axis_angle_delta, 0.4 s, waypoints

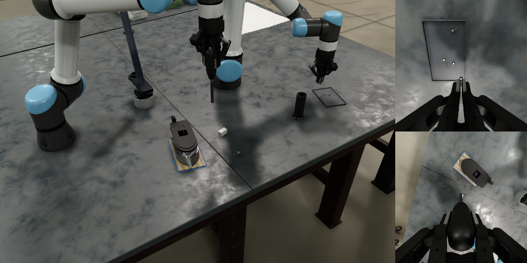R 436 114 366, -1 -1 -100, -91 -42 1, 35. L 387 716 80, -1 -1 -100, -34 -94 2, 2. Camera 1306 -400 865, -70 36 -62, 49 87 -5

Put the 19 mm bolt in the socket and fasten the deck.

right position: 0.0 0.0 0.1; gripper: 0.0
left position: 0.9 -8.0 8.4; rotation: -0.57 0.30 -0.76 20.0; gripper: 0.0
